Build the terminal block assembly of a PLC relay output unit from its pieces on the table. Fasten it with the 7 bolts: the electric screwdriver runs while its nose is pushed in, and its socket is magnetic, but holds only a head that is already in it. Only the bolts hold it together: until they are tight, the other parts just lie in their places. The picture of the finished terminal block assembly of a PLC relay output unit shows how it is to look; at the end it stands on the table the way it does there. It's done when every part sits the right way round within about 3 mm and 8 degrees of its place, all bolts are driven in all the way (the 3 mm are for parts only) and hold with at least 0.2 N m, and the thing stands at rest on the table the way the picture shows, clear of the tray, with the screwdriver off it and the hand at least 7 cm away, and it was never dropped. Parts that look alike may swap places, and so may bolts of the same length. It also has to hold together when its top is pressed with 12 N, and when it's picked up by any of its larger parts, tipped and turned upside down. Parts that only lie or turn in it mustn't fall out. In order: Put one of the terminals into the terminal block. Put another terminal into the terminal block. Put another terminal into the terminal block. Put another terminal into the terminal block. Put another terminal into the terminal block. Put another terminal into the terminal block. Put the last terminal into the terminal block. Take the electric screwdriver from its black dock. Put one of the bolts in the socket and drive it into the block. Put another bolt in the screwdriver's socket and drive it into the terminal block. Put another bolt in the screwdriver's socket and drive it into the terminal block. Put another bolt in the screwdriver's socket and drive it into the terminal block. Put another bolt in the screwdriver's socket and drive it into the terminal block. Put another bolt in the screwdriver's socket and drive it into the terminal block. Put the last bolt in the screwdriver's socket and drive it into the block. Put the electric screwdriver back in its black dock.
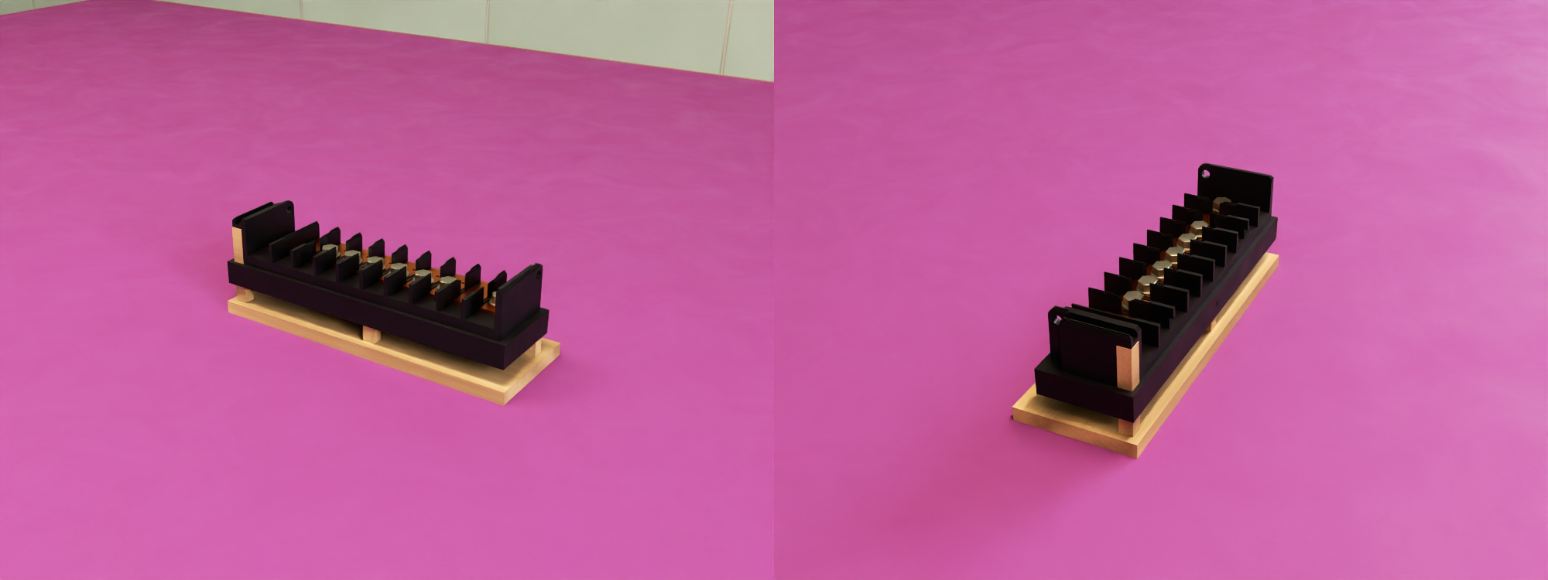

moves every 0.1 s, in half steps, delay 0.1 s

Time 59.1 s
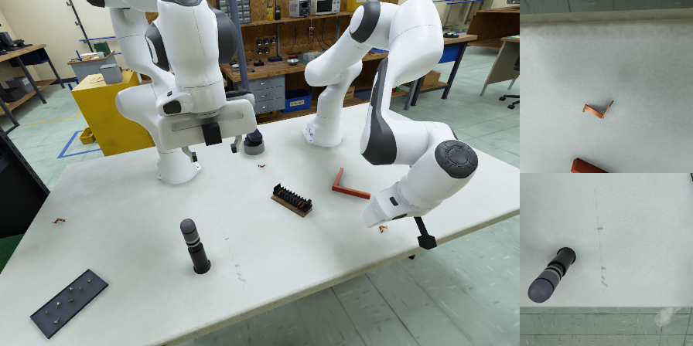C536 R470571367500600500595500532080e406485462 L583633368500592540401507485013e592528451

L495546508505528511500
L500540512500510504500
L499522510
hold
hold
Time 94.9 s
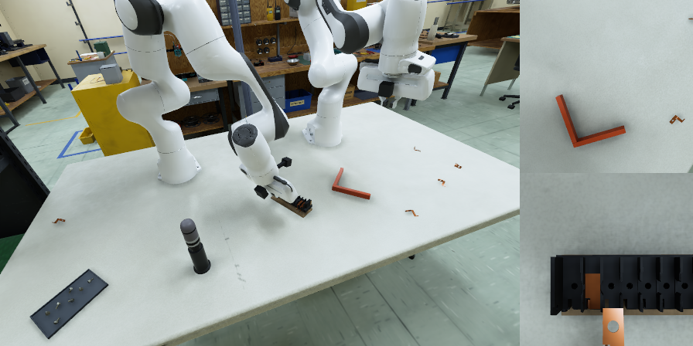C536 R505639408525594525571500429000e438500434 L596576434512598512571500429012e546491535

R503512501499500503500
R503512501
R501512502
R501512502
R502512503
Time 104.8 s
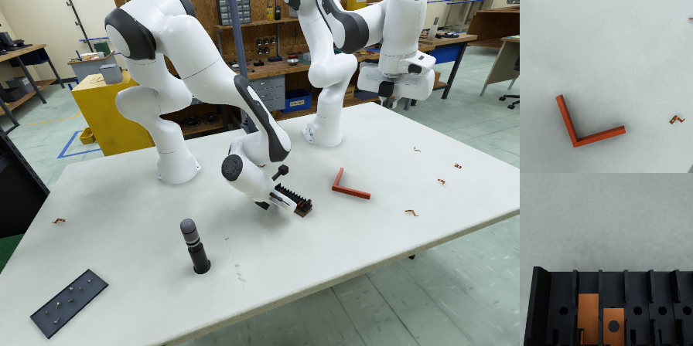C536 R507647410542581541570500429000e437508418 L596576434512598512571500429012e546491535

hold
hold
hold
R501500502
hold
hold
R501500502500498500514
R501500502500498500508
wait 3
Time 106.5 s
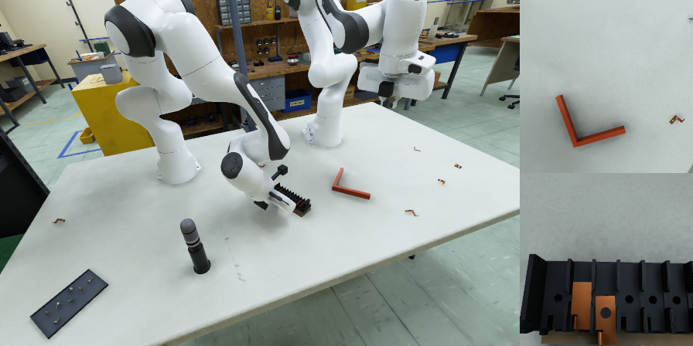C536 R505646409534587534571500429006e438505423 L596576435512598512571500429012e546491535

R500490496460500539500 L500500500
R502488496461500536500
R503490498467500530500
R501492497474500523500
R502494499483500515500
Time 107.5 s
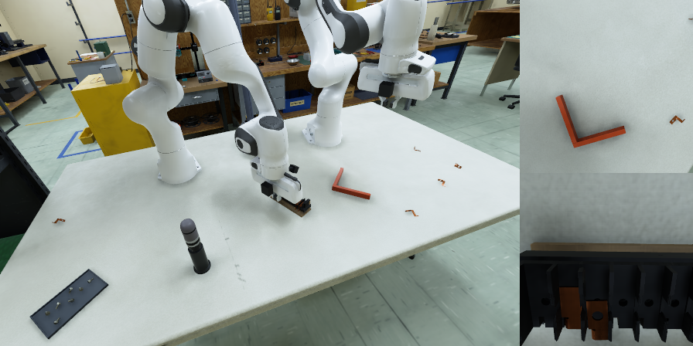C536 R505643407502600502570500429000e448502445 L596576435512598512571500429012e546491535

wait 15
R500502500504500495514
R498504501510500489509
R496504500519502481500
R497504502527502472500
R494506501534502467500
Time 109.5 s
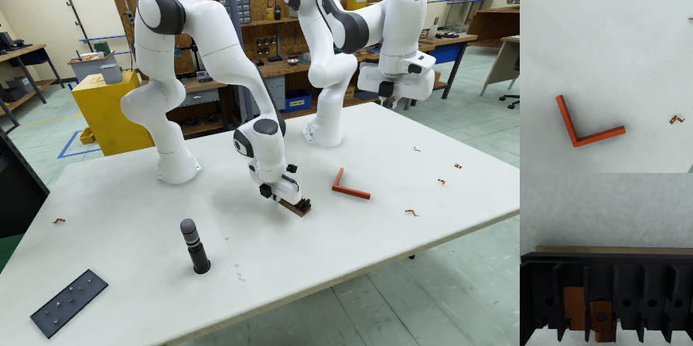C536 R505644408513599512570500429000e444502436 L596576435512598512571500429012e546491535

R495506503536500464500
R497504502536502464500
R499504503532502468500
R503506505524502478500
R508510509
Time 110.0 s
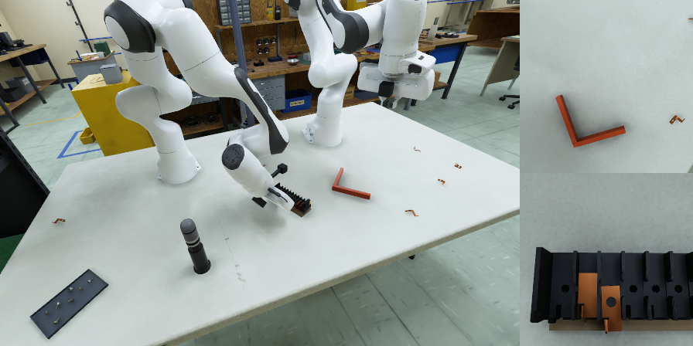C536 R504646409540583538569499428008e434506419 L596576435512598512571500429012e546491535

R509512511
R508508509502500499500
R505502504
R504500502
hold
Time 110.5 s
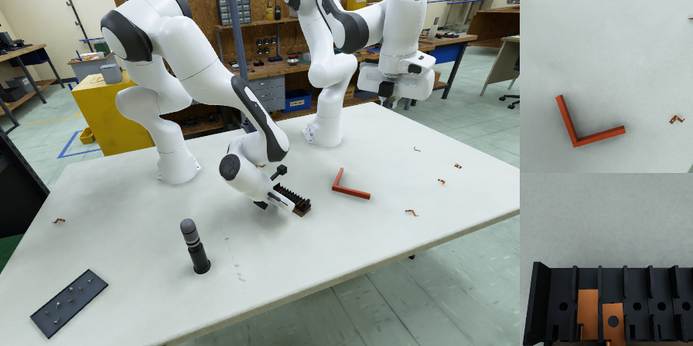C536 R506647411543581540569500428008e435508417 L596576435512598512571500429012e546491535

R503502501
R503500501500500500492
R501500502
hold
hold
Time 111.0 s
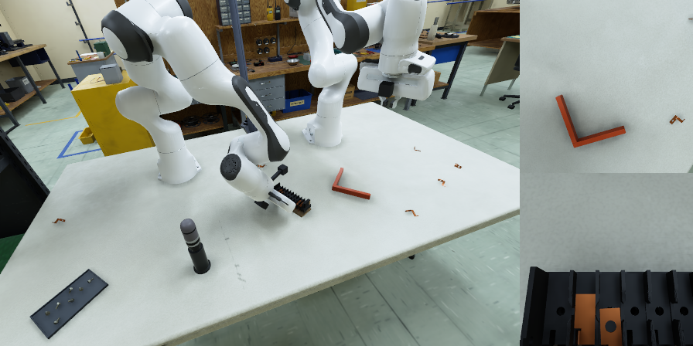C536 R506647411543581540569500428000e435508417 L596576435512598512571500429012e546491535

hold
hold
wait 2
R497500499
R498500501
R498500501
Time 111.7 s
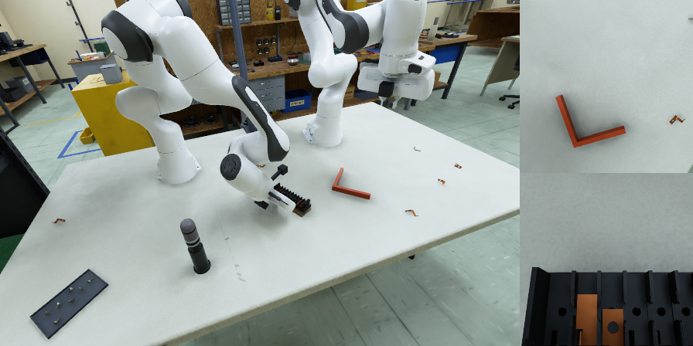C536 R506647411543581540569500428000e435508417 L596576435512598512571500429012e546491535

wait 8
R501500502
R503500501500500500514
R503500501500500500508
hold
hold
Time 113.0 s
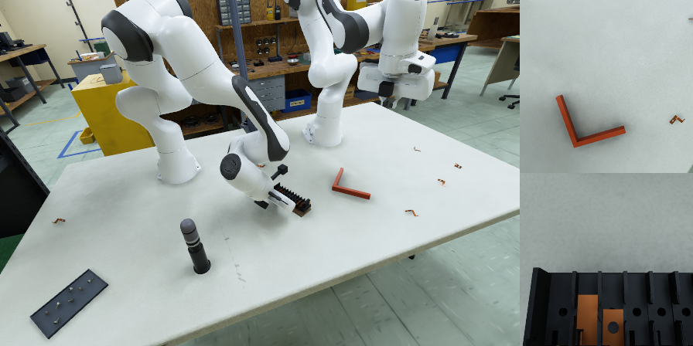C536 R506647411543581540569500427006e435508417 L596576435512598512571500429012e546491535

R497498499498500501500
R490496492497500502500
R488494488490500511500
R492494491480500524500
R498492497469498533500
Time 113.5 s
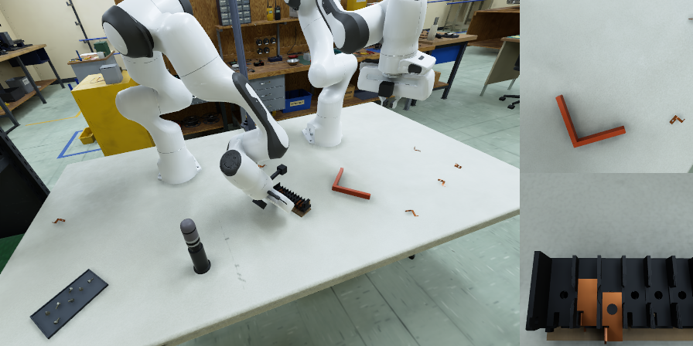C536 R504646409535587534569501428006e437506422 L596576435512598512571500429012e546491535

R500490496462500537500
R502488496462500537500
R503490498468500532500
R502492499474500523500
R499494498482500516500
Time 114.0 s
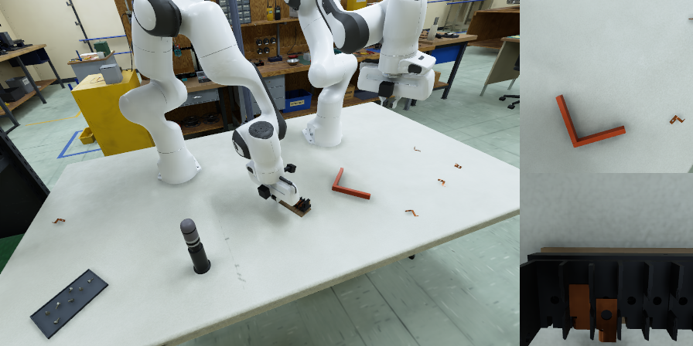C536 R505644408507599508569501427006e446502441 L596576434512598512571500429012e546491535

R500496500487500510494
hold
hold
hold
hold
hold
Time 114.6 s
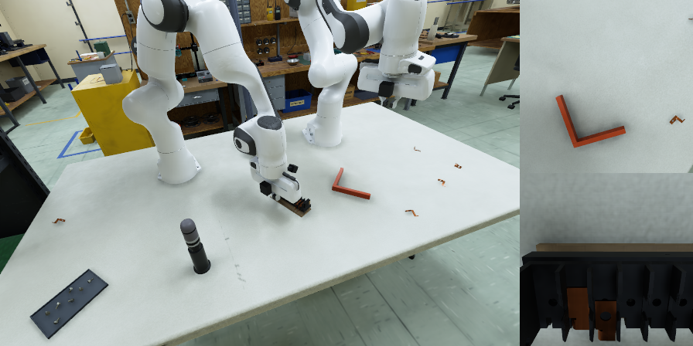C536 R505643408503600502569500427000e448502445 L596576435512598512571500429012e546491535

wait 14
R504500502
R509500506
R510500508
R505500509
R502500508
R501500506
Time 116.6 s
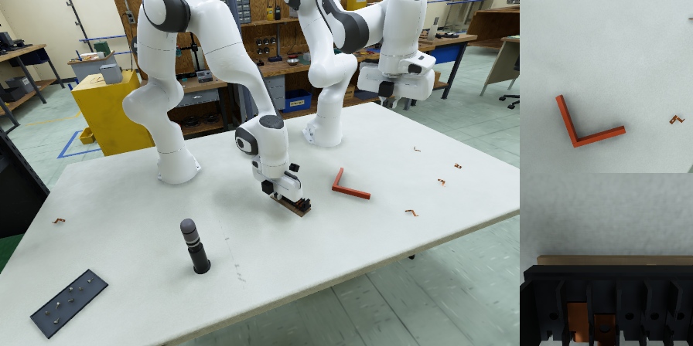C536 R506643410503600502569500427000e448502446 L596576434512598512571500429012e546491535

R503500505
R505500504
R505500504
hold
R496496498
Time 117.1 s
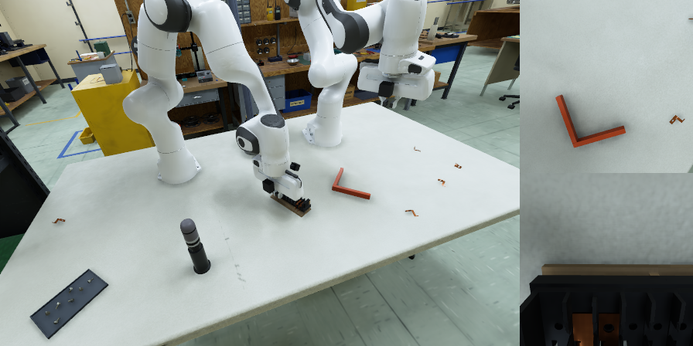C536 R507643411503600502569500427000e449502446 L596576435512598512571500429012e546491535

R488490488
R487488487
hold
hold
hold
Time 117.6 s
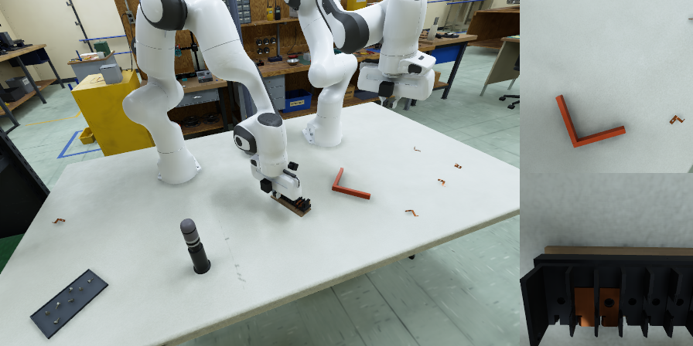C536 R505642410503600502569500427000e447501446 L596576435512598512571500429012e546491535

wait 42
L500500500500500500504
R500484500 L483508496501508502500
R500464500500500500514 L459520490500522504500
R491444496500500500512 L431532486501536506500
R476434491 L413540485502544508500e511496503
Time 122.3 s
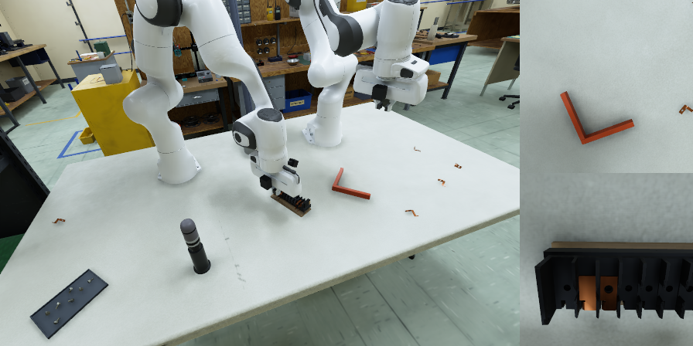C536 R504635409503600502569500427003e441497448 L588580433511599511559502419016e548491536

R459434483502502499500 L406544488502548508500
R446440477503502498500 L403544492501550509500
R437446473503500498500 L401544495501550509503
R437446473503500498500 L401544500501550509500
R437446473503500498500 L401542507501550509500
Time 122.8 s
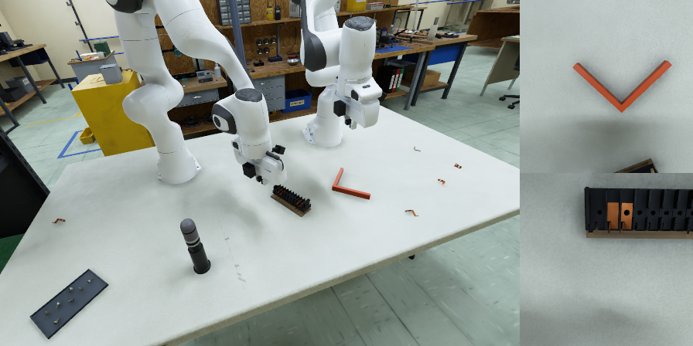C536 R489618403506600504568499427012e420488451 L560593431509599509512507401019e553489535

R439446474503500498500 L401540514501550509494
R437448473 L402540520500550507500e507496493
R437448473503502498500 L404542524500548507500
R437448473 L406542530500548507500
R438448475503500498500 L407544536500548507500
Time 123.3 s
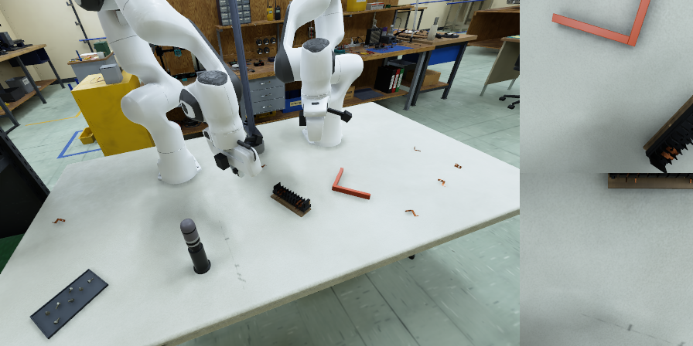C536 R474605397508599507568499427012e398486457 L536603436507600506471507405013e556488531

R438446475e425506530 L409544542500550507500
R437444473503500498500 L412544545500550507500
R437444473 L414544548500548507500
R434446473503502498500 L416542554499548506500
R437446473 L420542561497550507500
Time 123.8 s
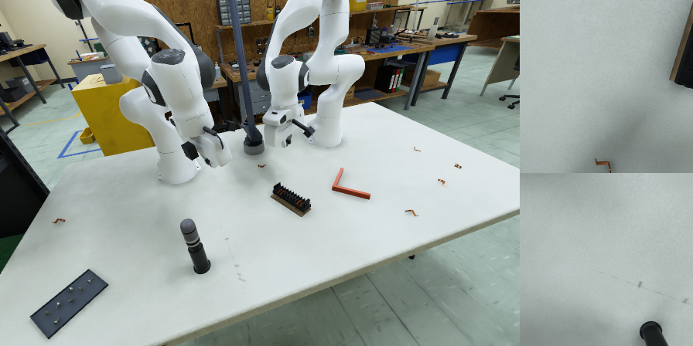C536 R457591390511599509568499427012e380489467 L513614449504600503431505427013e557487523

R437446473503500498500 L422544564497550507500
R440448476e465516526 L430544566499548506500
R443452476503500501500 L436540568499544506500
R455462481503502501500 L449532558499536506500
R469472484 L462522542499528503500
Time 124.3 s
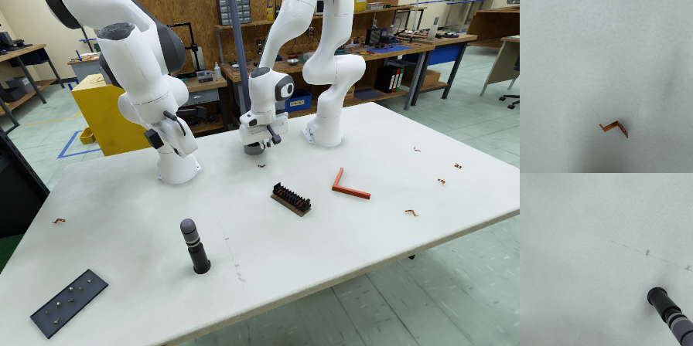C536 R442578384513599511568500426012e371492474 L496624466501600500408501461013e556488512

R482486490 L476512522499516503500
R492494495500500500500
L498502501
hold
L500500500
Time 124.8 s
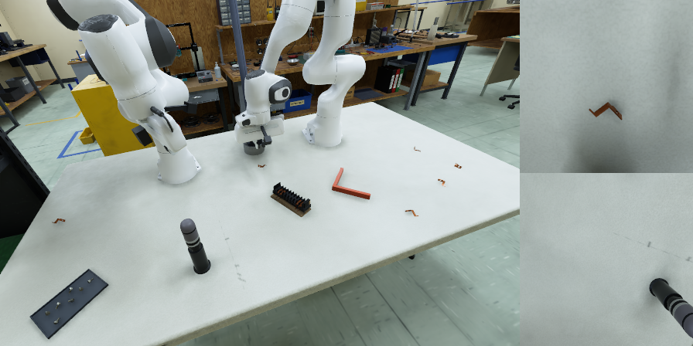C536 R439576383513598512567500426012e370493475 L493626469500600500405500468013e555488508

hold
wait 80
L500500500500502500504
L502502492502512503500
L504506483504526510500
L507508477505542516500
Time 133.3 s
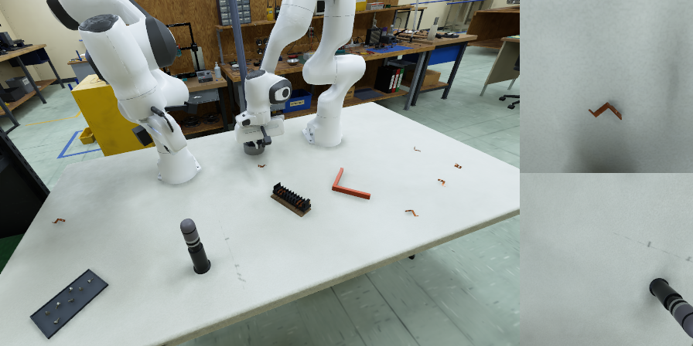C536 R439576383513598512567500426012e371493475 L493626468498600501403498474017e556488506

L509508476507554519497
L507508477504558521500e520508452
L506510480502558522500
L506510482501558525500
L503510486500558526500
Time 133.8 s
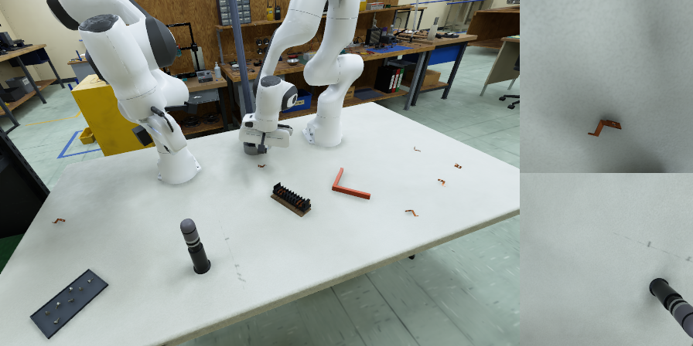C536 R439576383513598512567500426012e370493475 L494629462482598510405480524014e563491492

L503510489496556528500
L502510492495556529500e563532431
L501510494492556529500
L501510497490556525500e567544437
L502510499486554523500e562546445
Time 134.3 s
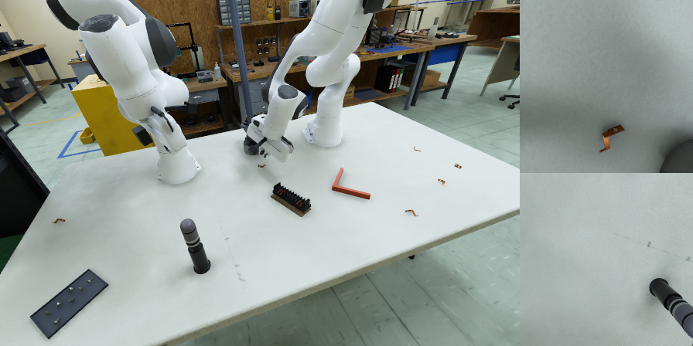C536 R439576383513598511567500426012e370493475 L495631460464591521444462573014e580500474

L503512501481556519500e548540456
L499512503477556516500e537538465
L499510503478556514500e536538466
L498510508478556514500e537540468
L498512513476556515500e538544467
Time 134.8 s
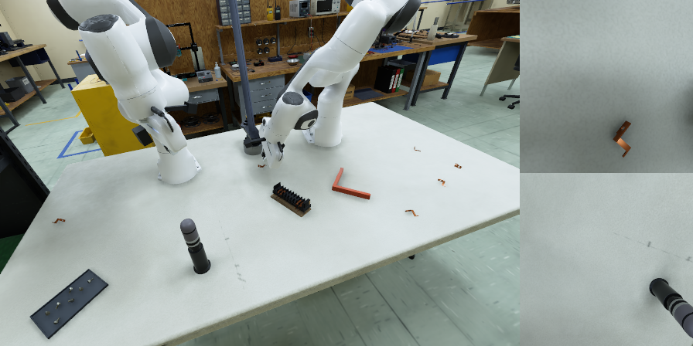C536 R439576383513598512567500426012e371493475 L495634461462590522496475597014e590510464

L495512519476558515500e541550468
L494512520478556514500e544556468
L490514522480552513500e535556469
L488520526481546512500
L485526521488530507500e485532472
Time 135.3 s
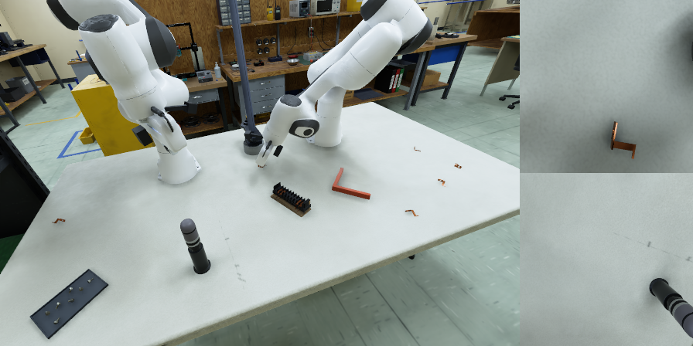C536 R439576383513598512567500426012e370493475 L493637466462590522542496591014e598523456

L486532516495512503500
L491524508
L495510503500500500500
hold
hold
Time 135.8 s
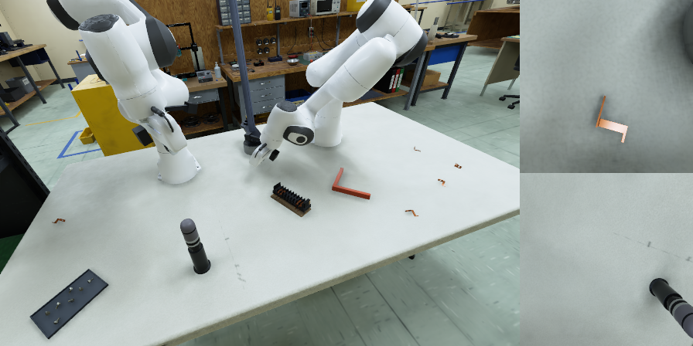C536 R439576383513598512567500426012e371493475 L491643468462590522551501586014e593527452

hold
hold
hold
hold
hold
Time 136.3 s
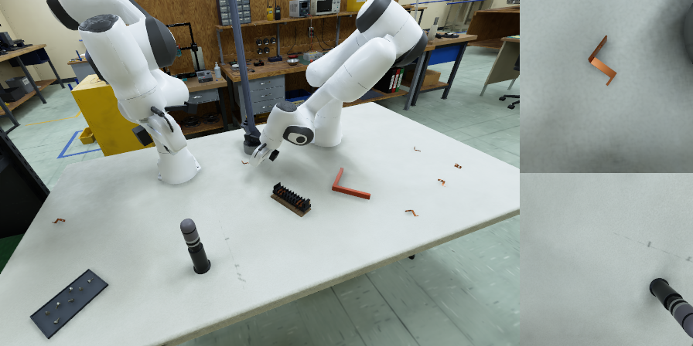C536 R439576383513598512567500426012e371493475 L491643468462590522551500586014e594527453

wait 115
R502502503500498500503 L502498499
R513514518508490498500 L507480496
R526528538515480493500 L517462490500498500503e565500526
R537544557521470492500 L533452473500486496500e583492540
R545552569525464491500 L547452455499472491500
R547556577527462490500e512492450 L558458445500462488500
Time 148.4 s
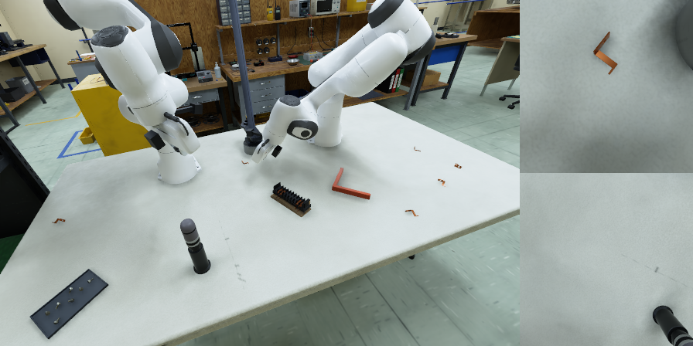C536 R445583392514596525579504439015e371492468 L496635464463591519544500590017e607522461

R545556580527464490500 L563464442501456486495
R542556580525466491500 L566468443502454485500
R539556579524468493500 L567470445502452487500
R538558580524470493500 L569470444502452487500
R535558584522472494500 L569470444503454486500
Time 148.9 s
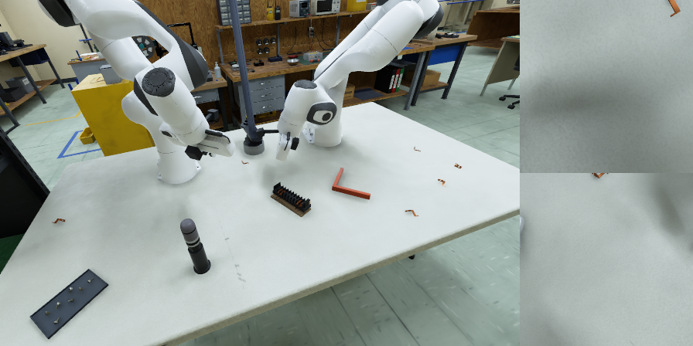C536 R458600416507585553596509473015e381488456 L515625448470595504500496600012e615509481

R534556585517474494500 L570468445503454486500
R532556586516476495500 L571468447502454487500
R531558584516478495500 L572468449502454487500
R528560584513478494500 L574470452504456488500
R522560585510480494500 L575470454504456488500
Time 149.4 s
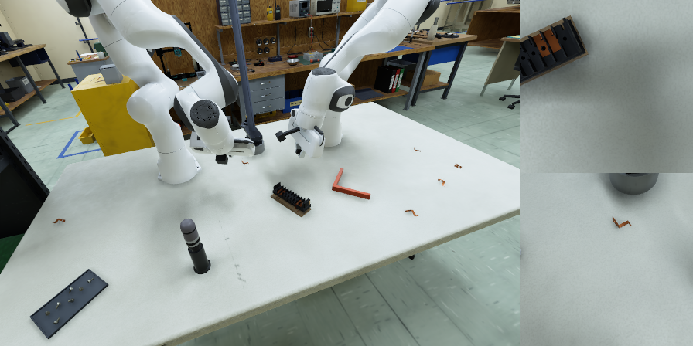C536 R467615439497576565600506497015e403486450 L534616434481598497457495590012e619504497

R519558584507480496500 L575470454504456488500e500486545
R516558584505480497500 L573470455505456490500
R515560585504482495500 L576468456505456490500
R510562585500482493500 L578468459505456490500
R506560583499484494500 L577468462505456490500e489486528
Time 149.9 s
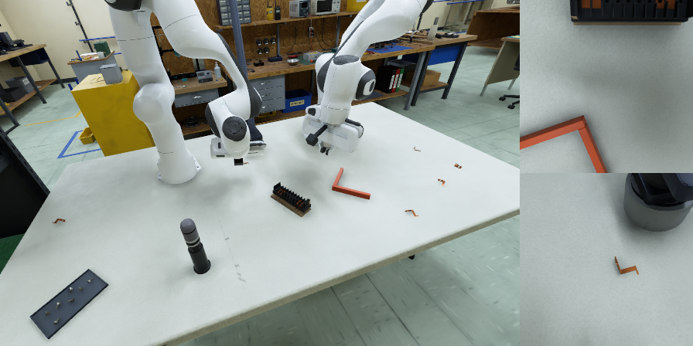C536 R471631461487573567599502517015e428490457 L554608422492600496424497565012e620501508

R503552569497488495500e564522547 L575468465506458491500
R499544552498492497500 L570470469506462491500
R498536539 L555478475505470492500
R497530530 L537486484503480493500
R499518517 L518492491502490496500
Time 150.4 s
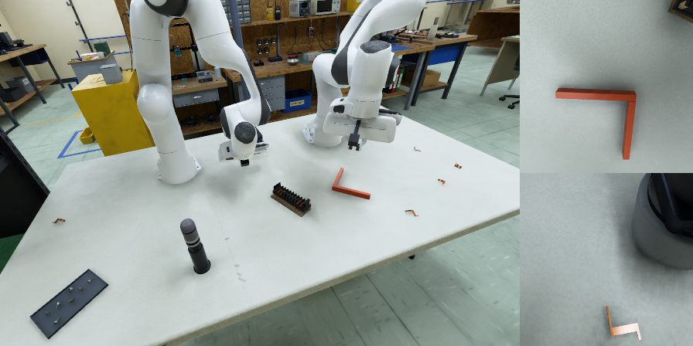C536 R471643475484574565597500523015e441495467 L571601415499600499407500538012e617499512

hold
L500500500
hold
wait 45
R499504503
R496510509
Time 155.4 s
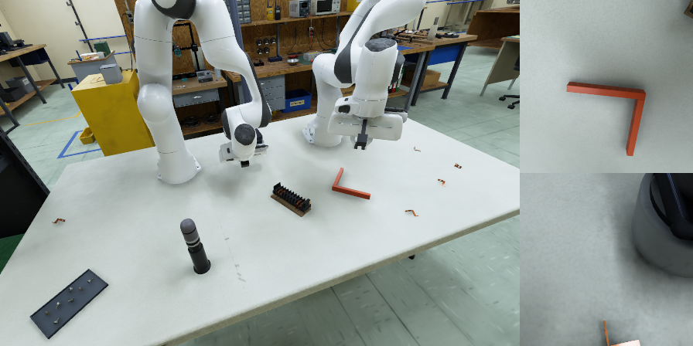C536 R471644476485574565597500523015e442496468 L571601414500600500407500537012e617499512

R495516515
R497516514
R497512511
R498508508
R499506506
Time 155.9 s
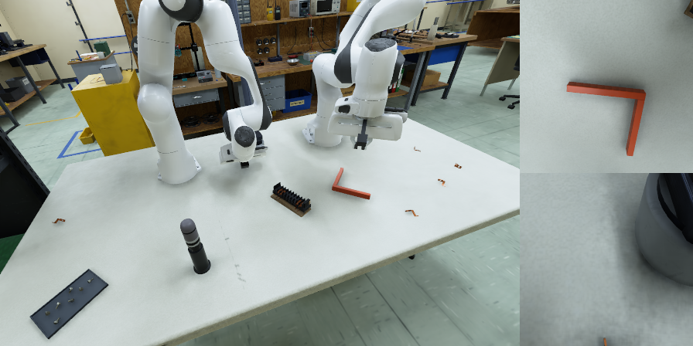C536 R470647479484574565597500523015e445498470 L571601414500600500407500537012e617499512

R499506503
hold
R500502500
R501502502500500500485
hold
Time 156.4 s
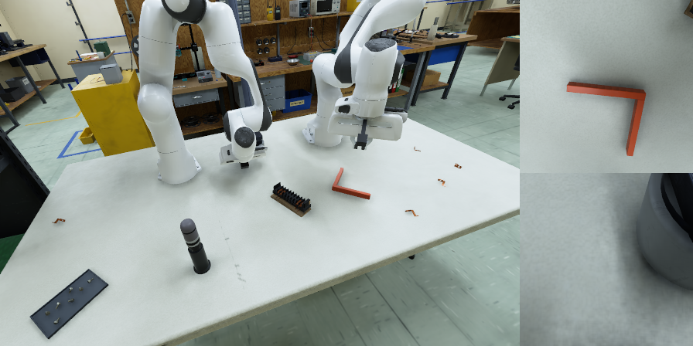C536 R470648480484574565597500523015e447499470 L571601414500600500407500537012e617499512

R500500500
hold
hold
hold
hold
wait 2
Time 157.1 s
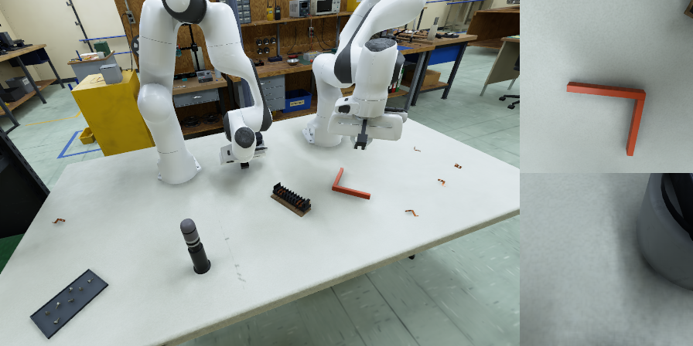C536 R470648480484574565597500523001e447499470 L571601414500600500407500537012e617499512

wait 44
R502492492
R505482481
R507478465
R506478452500502500500
R505480431500508500500
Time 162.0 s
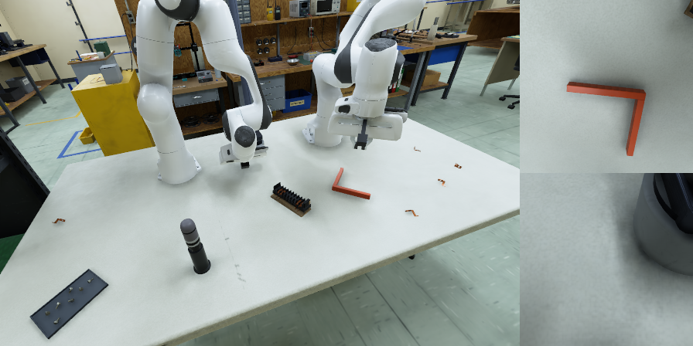C536 R471644473485574565597500522001e443496466 L571601414500600500407500537012e617499512

R502482416500516500500
R501488410500530500500e492496468
R499494411500544500500
R499498411500554500500
R499500411500556500500
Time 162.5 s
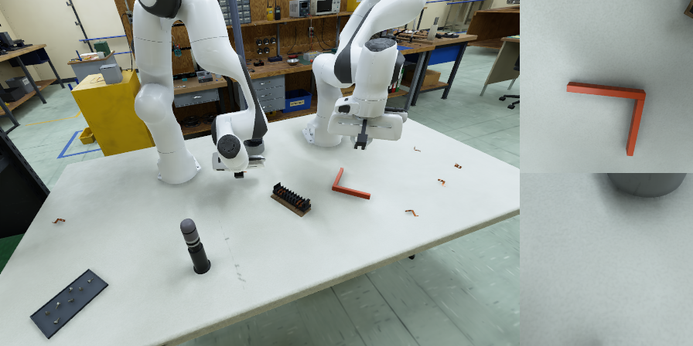C536 R471641449507574567600500491001e440495457 L571601414500600500407500537012e617499512

R499502414500556500500
R499502414500556500500
R500506413500556500500
R499508411500554500500e516514476
R497512415498552501500
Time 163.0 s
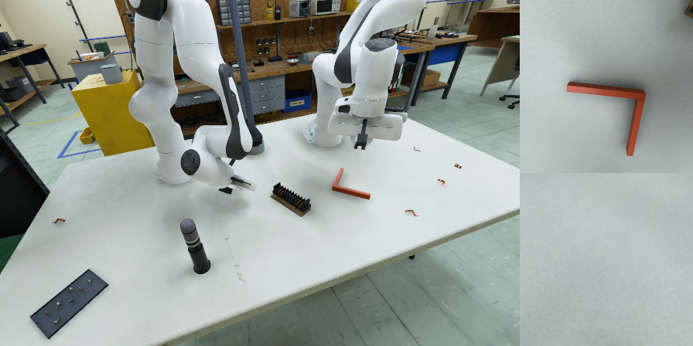C536 R471642426539574555582500442001e442497448 L571601414500600500407500537012e617499512

R498512424498548501500
R499514442500536500500
R499516463499522498500
R499516484499510498500
R500514496
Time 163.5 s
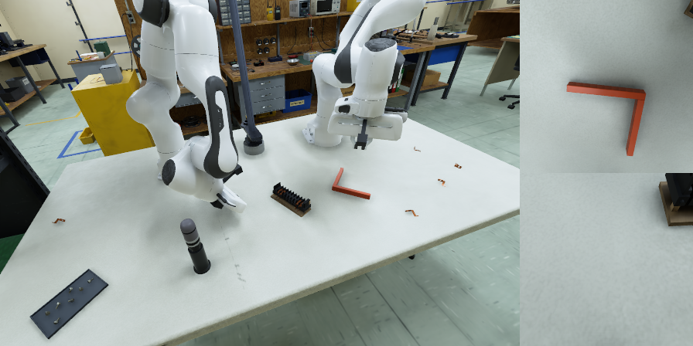C536 R470646412553574542562500422001e447502443 L571601414500600500407500537012e617499512

R500510500
R500506500
R500504500
R500504500500500500514
hold
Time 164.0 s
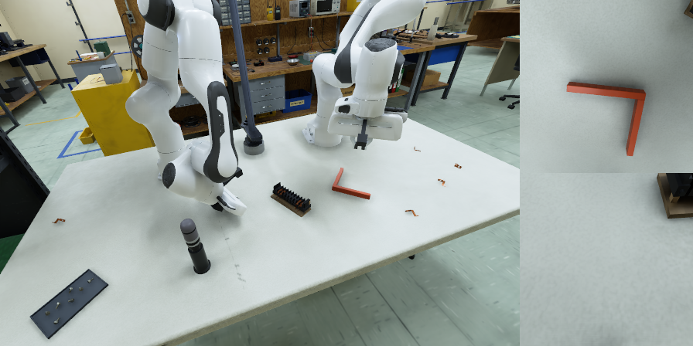C536 R470648412553574542562500422006e449503443 L571601414500600500407500537012e617499512

R500500500
hold
R499498498
R492490495
R486482490499500503500
R488480491491500512503
